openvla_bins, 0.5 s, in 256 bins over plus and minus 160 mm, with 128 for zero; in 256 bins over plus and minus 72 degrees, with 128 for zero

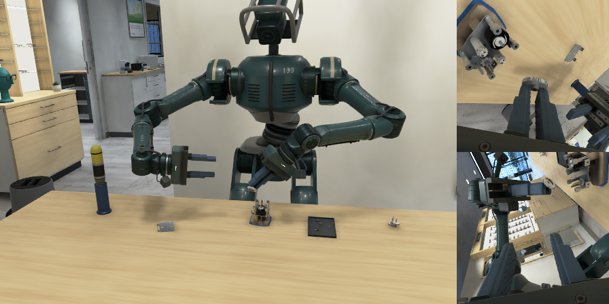R -52 45 1147, 99 6 11, -9 93 36, 41. L 79 96 1128, -69 67 29, -70 -51 -50, 8. Base. Camera 530, -3 -96 -28

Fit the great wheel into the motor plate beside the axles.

128 128 128 128 128 128 96 137 141 119 173 91 103 1 128 128 128
